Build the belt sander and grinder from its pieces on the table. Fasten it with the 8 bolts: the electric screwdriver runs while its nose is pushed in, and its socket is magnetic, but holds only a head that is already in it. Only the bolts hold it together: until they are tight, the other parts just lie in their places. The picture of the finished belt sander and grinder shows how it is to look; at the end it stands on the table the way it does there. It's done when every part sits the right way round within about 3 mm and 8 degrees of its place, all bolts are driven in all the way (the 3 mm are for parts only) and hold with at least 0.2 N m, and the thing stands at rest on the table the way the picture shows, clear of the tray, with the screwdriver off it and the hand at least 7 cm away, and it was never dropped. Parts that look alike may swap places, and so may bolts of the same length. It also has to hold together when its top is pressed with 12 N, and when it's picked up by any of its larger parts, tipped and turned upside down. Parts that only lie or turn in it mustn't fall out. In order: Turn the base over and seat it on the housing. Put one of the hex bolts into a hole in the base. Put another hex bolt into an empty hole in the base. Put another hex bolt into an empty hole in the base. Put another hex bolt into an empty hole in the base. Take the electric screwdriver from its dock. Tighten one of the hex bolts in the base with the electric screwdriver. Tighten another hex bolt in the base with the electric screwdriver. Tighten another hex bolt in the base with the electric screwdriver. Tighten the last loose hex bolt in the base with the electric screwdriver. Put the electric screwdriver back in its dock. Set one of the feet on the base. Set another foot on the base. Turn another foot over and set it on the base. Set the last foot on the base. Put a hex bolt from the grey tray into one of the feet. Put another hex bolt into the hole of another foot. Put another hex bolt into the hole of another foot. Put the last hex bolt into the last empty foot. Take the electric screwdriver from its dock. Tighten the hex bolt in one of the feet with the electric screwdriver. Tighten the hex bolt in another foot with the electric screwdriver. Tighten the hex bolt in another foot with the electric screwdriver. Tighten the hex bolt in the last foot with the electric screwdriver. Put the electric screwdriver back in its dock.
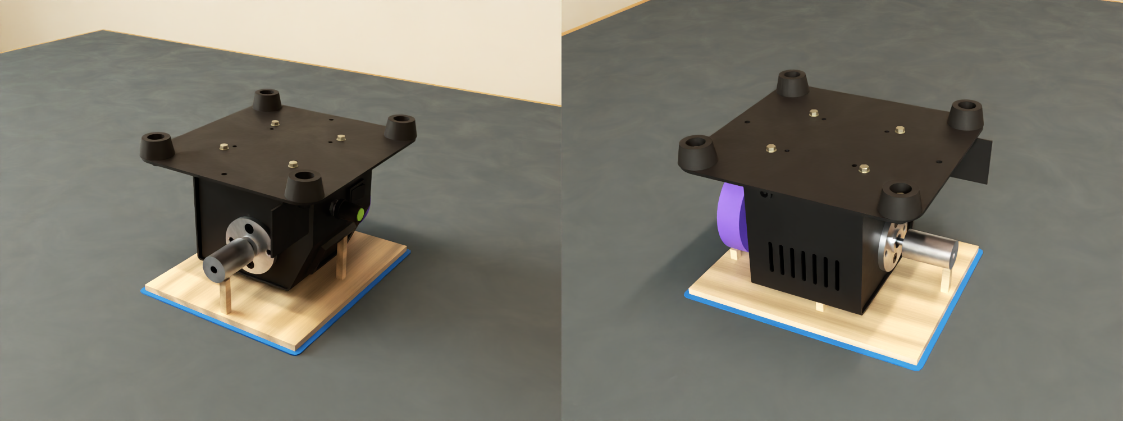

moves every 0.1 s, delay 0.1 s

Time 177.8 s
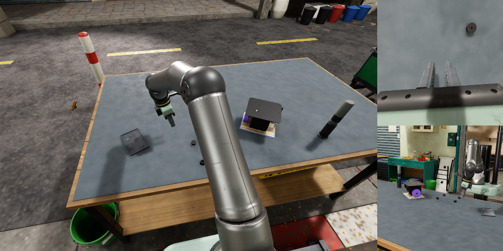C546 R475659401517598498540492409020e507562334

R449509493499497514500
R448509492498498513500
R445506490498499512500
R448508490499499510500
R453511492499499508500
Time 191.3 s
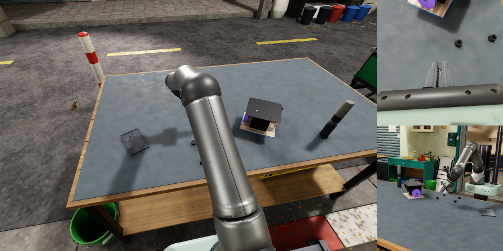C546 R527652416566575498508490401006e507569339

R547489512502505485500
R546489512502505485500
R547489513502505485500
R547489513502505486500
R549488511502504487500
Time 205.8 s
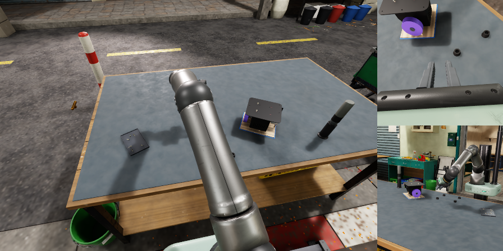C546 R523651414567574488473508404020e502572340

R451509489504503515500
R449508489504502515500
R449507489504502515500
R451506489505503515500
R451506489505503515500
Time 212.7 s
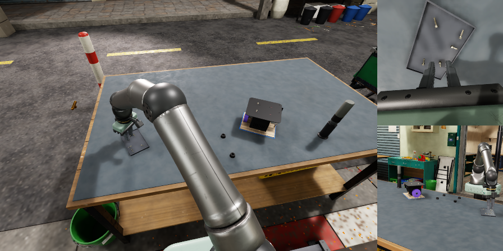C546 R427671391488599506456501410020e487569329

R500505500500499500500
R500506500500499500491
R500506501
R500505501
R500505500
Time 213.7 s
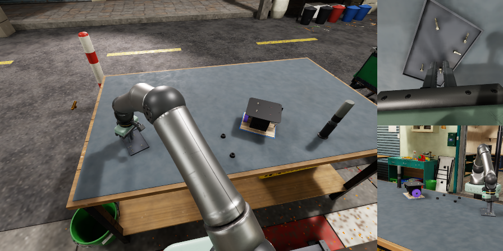C546 R427676391488599506458501409011e486572331

hold
hold
R500501500500500500489
hold
hold
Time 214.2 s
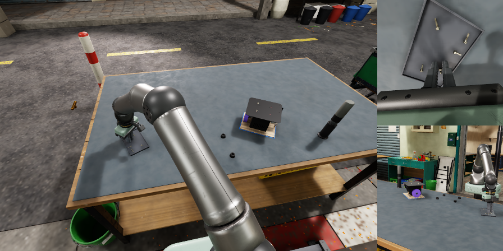C546 R427676391488599506458501409006e486572331

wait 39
R501500500
R502491500499501500500
R505481501499503501500
R517477504498508502500
R532481505495513502500
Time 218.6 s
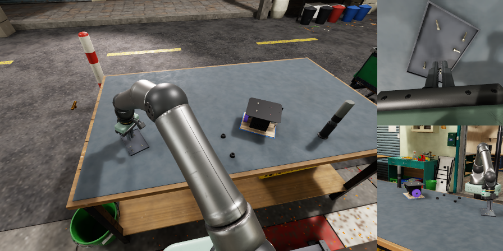C546 R431670392487599505452499412006e489567330

R544486506493517502500
R549491507492520503500
R550492507492522504500
R548491507492523504500
R545491506491524504500
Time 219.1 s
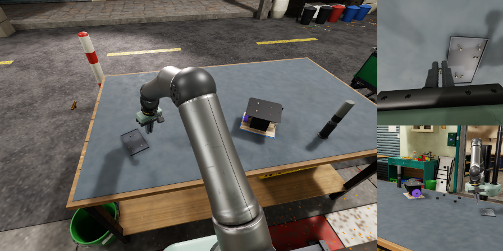C546 R457664396481598497423484439006e506559331

R543492505491524504500
R542492505491524505500
R541493506491524505500
R539494507491524506500
R537493506491524506500
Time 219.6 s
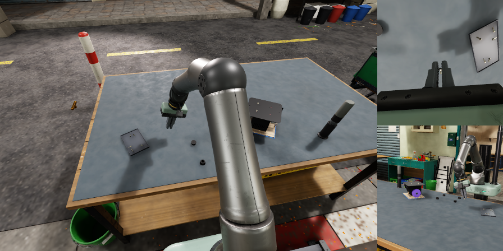C546 R480659399469595492407468485006e520555331

R536492506491523506500
R536492506491523506500
R536492506491524507500
R536492506491524508500
R536492507491523508500
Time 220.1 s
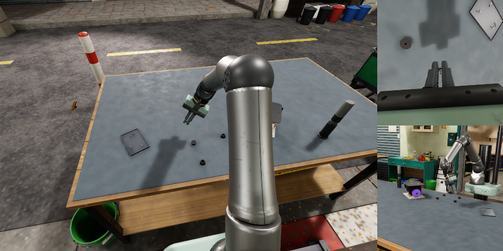C546 R500655403453588494416458533006e533553331

R536491508491523508500
R535491508491523509500
R536492508491523509500
R537492508491523509500
R536491508492523510500
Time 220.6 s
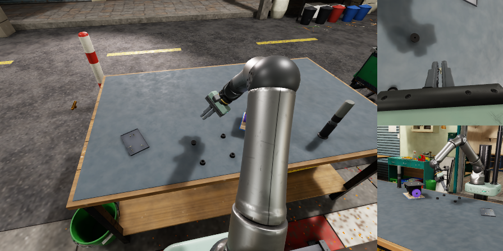C546 R521650407438579504448456573006e546554330

R536492507492522511500
R539493507492522511500
R541492509493522512500
R542492510493522512500
R542491511493522512500
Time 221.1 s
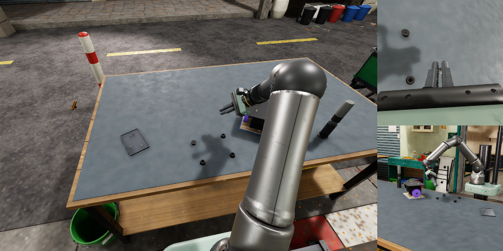C546 R543645412428565522494462592006e559556328

R543490511494522513500
R544490510494522514500
R545491511495521514500
R546489511496520514500
R548487511496519514500
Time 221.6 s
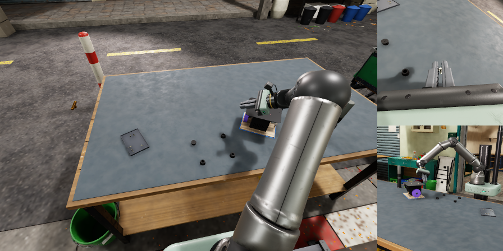C546 R568639418427550547541477588006e571561326

R549488511497518514500
R550490511498517513500
R550493511499515512500
R547497510499513511500
R541508509499512510500
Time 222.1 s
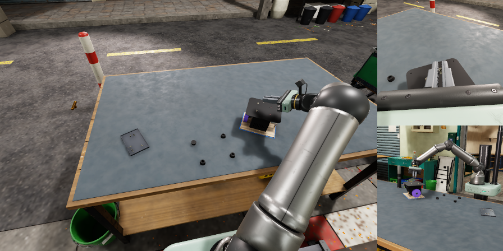C546 R596635424433535566569495572006e584570324

R533517508500510508500
R519519505500506504500
R507516501
R501509499
hold
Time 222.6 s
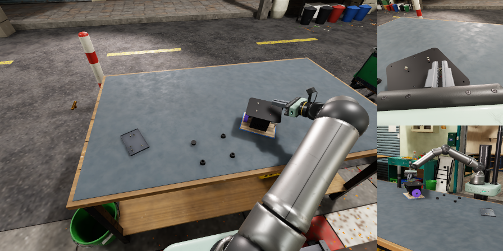C546 R606643426438530572576500565006e590578325

hold
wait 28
R500501500
R499502500
R499503500499500500500
R499503500
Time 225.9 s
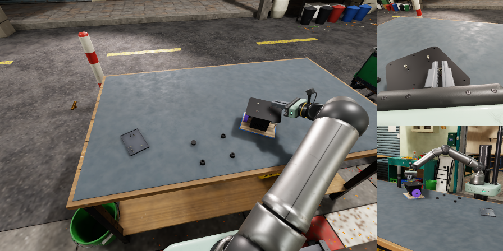C546 R605643426438531572576501565006e590578326

R499502500499500500500
hold
hold
hold
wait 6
R500501500501500499500
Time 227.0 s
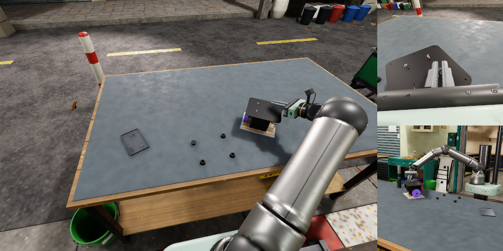C546 R605644426438531572576501565006e590578326

hold
R500501500
R500501500
R500502500
R500502500
R500503500
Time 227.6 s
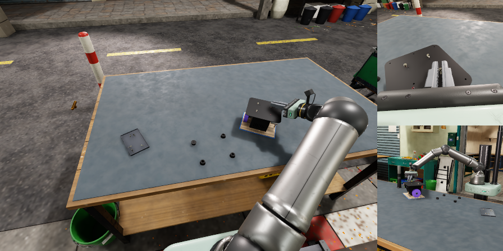C546 R605645426438531572576500565006e590579326

hold
R500504501
R500505501
R500500500500500500500
hold
hold
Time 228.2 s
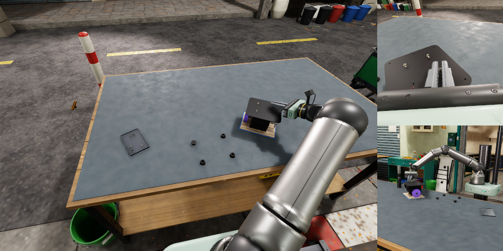C546 R605645426438531572576500565006e590579326

hold
hold
hold
hold
hold
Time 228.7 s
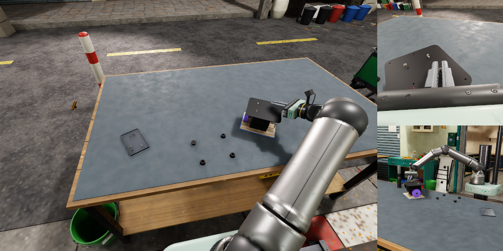C546 R605645426438531572576500565006e590579326

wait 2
R499501501
hold
R499501500
R500501499
R501501498
hold
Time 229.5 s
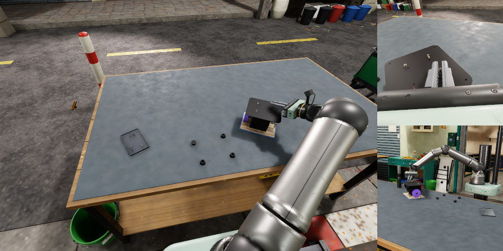C546 R605645426438530572576500565006e590579326

hold
R502501500
R502501501
hold
R499501501
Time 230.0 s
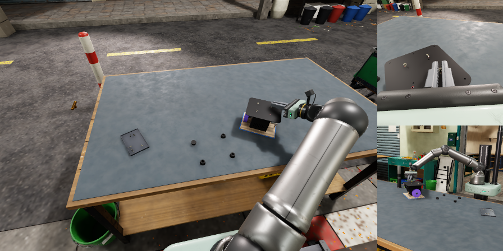C546 R605645426438531572576500565006e591579326

R499500501
R498500501
R498500500
hold
R501500499
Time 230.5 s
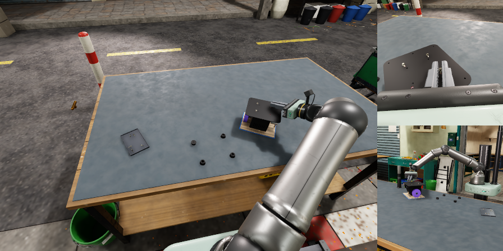C546 R605645426438531572576500565006e590579326

hold
R501501500
R500502500
R500502500499500500500
hold
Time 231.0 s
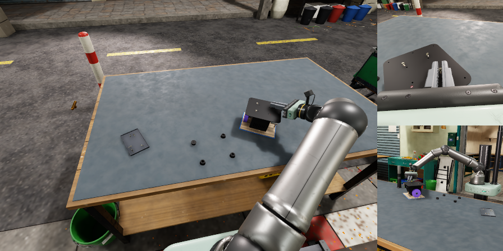C546 R605646426438531572576500565006e590579326

R500501500499500499500
R500502500499500499500
R500502500498500499500
R500502500
R500501500
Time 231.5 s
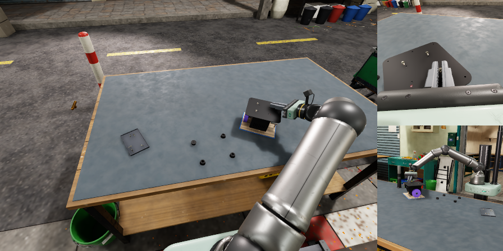C546 R605646426438534571576501565006e590579326

hold
hold
hold
hold
Re515501487
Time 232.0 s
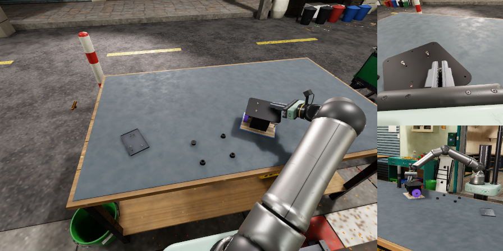C546 R605646426438533571576501565006e590579326

hold
R501501499
hold
hold
R500501500498500498500
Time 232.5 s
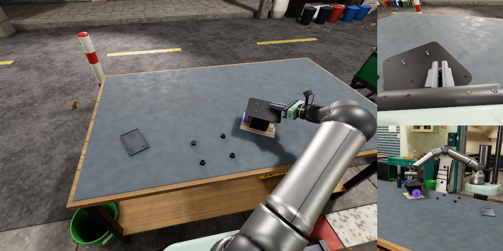C546 R605647426438533571576501565006e594580323

R500501500497500497500
hold
hold
hold
hold
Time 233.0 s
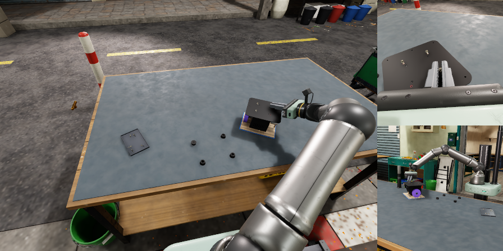C546 R605647426439537570576500565006e593579323

hold
hold
R500500499500500500515
R500500499500500500510
hold
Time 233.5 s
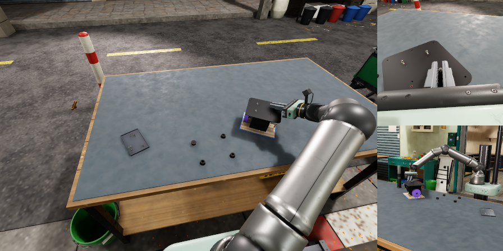C546 R605647426439536571576500565021e593578323

hold
hold
hold
hold
hold
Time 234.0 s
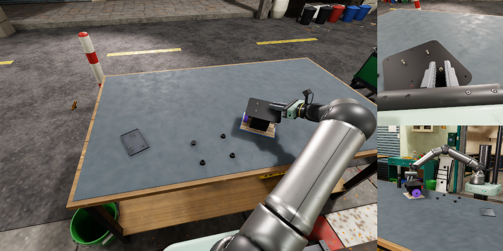C546 R605647426439537570576500565016e593578323

hold
hold
hold
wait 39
R500498500
R500490500
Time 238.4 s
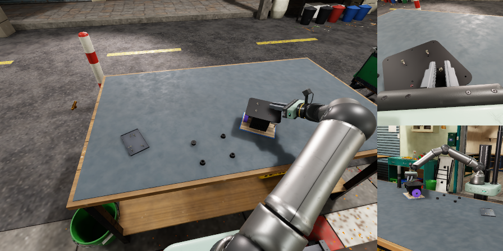C546 R605647426439537570576500565016e593578323

R497480499499499500500
R487471496495498501500
R476469493490496503504
R463483490487495504500
R454500488485494504500
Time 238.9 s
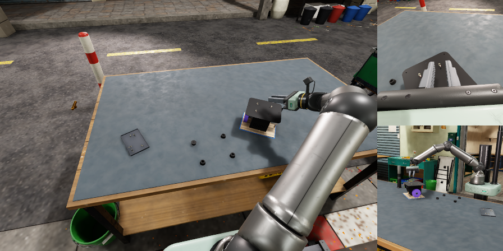C546 R595634423434543562572512568020e585567322

R450506488484494503500
R451508487484494501500
R452508487483494500500
R452508487482493499500
R452509486482493497500
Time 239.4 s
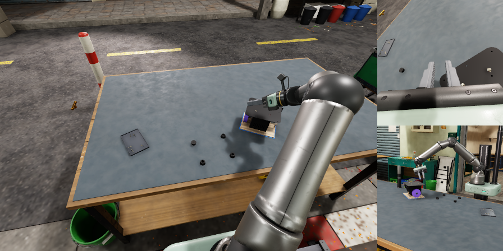C546 R567639416427557538564536568020e571559325

R453510486482494496500
R452512488483494494500
R452513489484493492500
R452511489485493491500
R454510488487493489500
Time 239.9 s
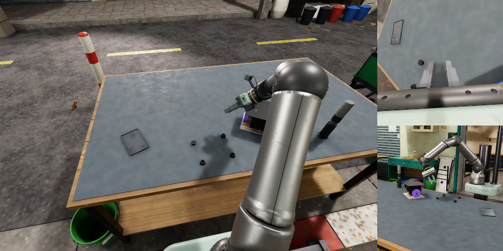C546 R540645409433574508561549562020e554556330

R453511487489492488500
R453511486491492487500
R454509486493492486500
R455507485494492486500
R456508485496492486500
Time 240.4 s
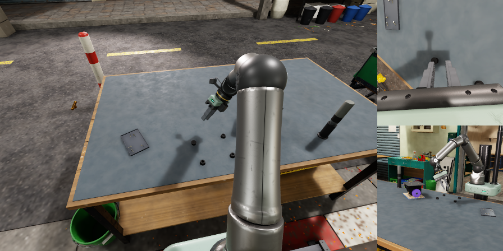C546 R514650401454588486564544563020e533553331

R455509486498491487500
R454508488500490487500
R455508491502489487500
R455509491503489488500
R456510491503489489500
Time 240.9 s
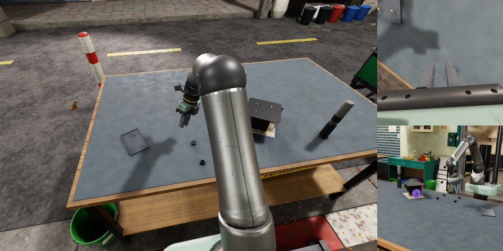C546 R489655395481596480559527576020e512553328

R456510490504489490500
R454510490505489490500
R453509490505489491500
R453509491505490493500
R453509492505490494500
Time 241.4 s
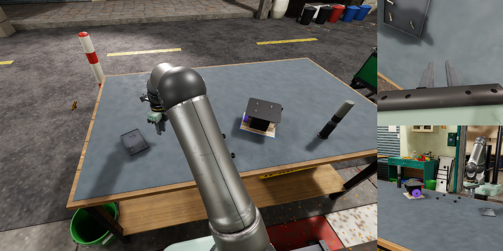C546 R463661389502599487545511588020e493558324

R453510493505490494500
R457513492505491495500
R464515490504493497500e479514495
R477515493502496498500
R490513498501498499500
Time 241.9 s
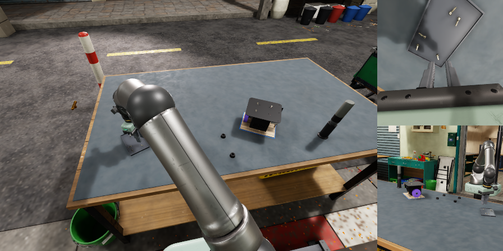C546 R442668385512599495532501595020e479566321

R496508499
hold
hold
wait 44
R500501500
R500503501500499500500
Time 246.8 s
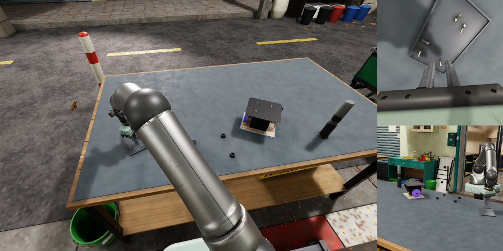C546 R441670385512599496532500595020e478567321

R500505501
R500506500500499501500
R499505500
R499505500500499500491
R500505500
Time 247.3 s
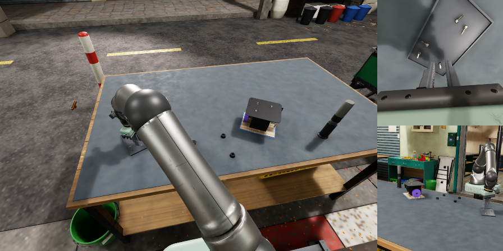C546 R441672385511599496530501595020e478568322

R500505500
R500505500
R500506500
R500505500
R500504500
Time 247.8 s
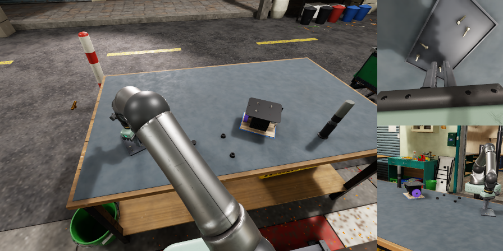C546 R441675385511599496529501596011e477570322

R500503500
R500503500
hold
hold
R500501500500500500489
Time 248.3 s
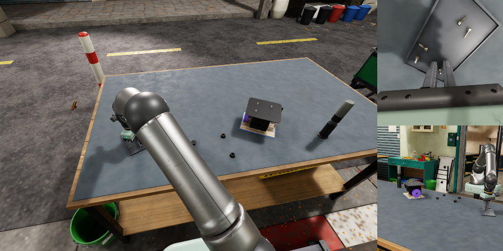C546 R441676385511599496529501596011e477570323

hold
hold
hold
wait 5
Re487503490
hold
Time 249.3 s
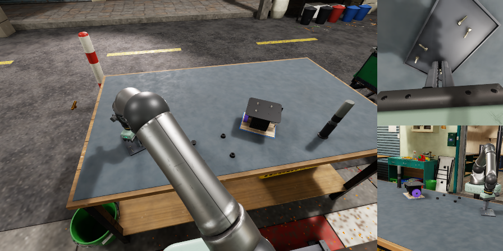C546 R441676385511599496530501596006e475571321

hold
hold
hold
hold
R500501500
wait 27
R500499500
R500490500499501501500
R504481501498503502500
